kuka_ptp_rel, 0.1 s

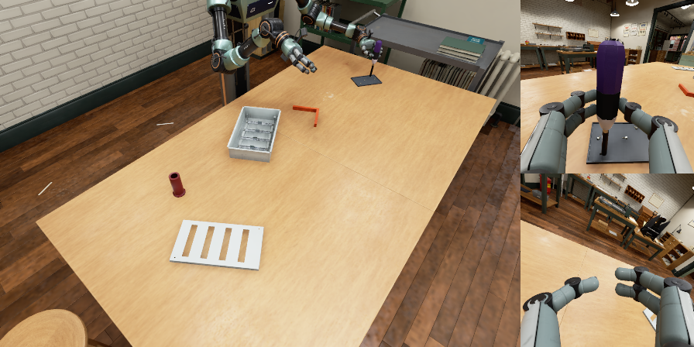R joints 30 29 106 16 -67 74, 700 -399 364, 92 -14 -36, 6 -87 49, 20, tips 0 -19 129, 12 18 131, -12 18 131. L joints 12 35 66 124 -53 -7, 630 370 132, 77 -63 -10, -63 -78 0, 24, tips 0 21 145, 12 -20 146, -12 -20 146. Torso joints 689. Base. Camera 1208 -1264 877, -46 52 -72, 76 65 -1

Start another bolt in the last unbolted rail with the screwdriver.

R: PTP_REL {A1 0.02, A2 -0.05, A3 -0.04, A4 -0.03, A5 0.00, A6 -0.03}
L: PTP_REL {A1 -1.54, A2 -0.03, A3 2.39, A4 -0.19, A5 3.48, A6 0.84}
L: GRIP(9.7)
